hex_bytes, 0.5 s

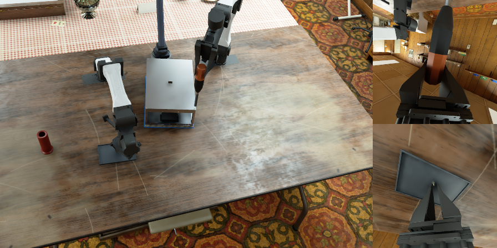R -162 1295 887, -2 100 1, 65 1 76, 13. L 142 982 1035, -31 34 -89, 95 0 -32, 34. Camera 2071, 7 78 63, 100 -9 0

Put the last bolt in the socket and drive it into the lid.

7FE7FF80F8037FB800FEA800800800800800800B2A
